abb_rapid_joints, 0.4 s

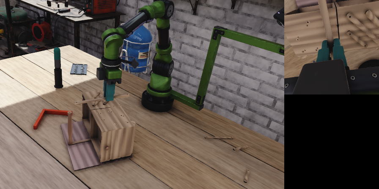R joints -12 16 -8 93 -22 84 3, 412 41 217, 1 0 -100, -39 -92 0, 11. Camera 1016 626 708, -71 -51 -49, -63 77 12
MoveAbsJ [-12.2,15.7,-7.9,93.0,-22.2,84.2,2.7], vmax, fine, tool0;
g_MoveTo 11.2;

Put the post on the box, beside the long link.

MoveAbsJ [-10.0,18.3,-9.2,94.1,-20.0,79.4,3.6], vmax, fine, tool0;
g_MoveTo 7.5;
